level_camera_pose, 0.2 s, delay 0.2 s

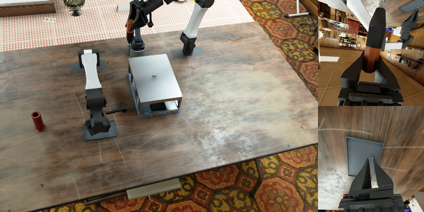R -132 1276 867, 0 100 -2, 59 -1 -81, 13. L -54 986 1269, -78 33 -52, 55 0 -83, 34. Camera 2071, 7 78 63, 100 -9 0
R467819467500600498559499419013 L487747567422533448555500417034

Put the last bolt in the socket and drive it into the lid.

R466821466500600501557501418013 L487746567422533448555500417024
